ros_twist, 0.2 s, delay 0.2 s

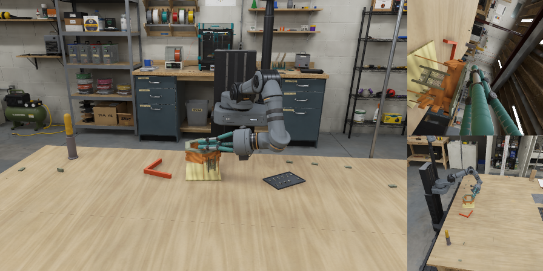R 546 -123 155, -17 -97 -17, 84 -23 50, 9. Base. Camera 1677 -6 595, -94 -9 -33, -10 100 0

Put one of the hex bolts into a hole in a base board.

twist: {linear: {x: 0.000, y: 0.000, z: -0.009}, angular: {x: 0.00, y: 0.04, z: 0.00}}
gripper: {position: 0.005}
cmd_vel: {linear: {x: 0.000, y: 0.000}, angular: {z: 0.00}}
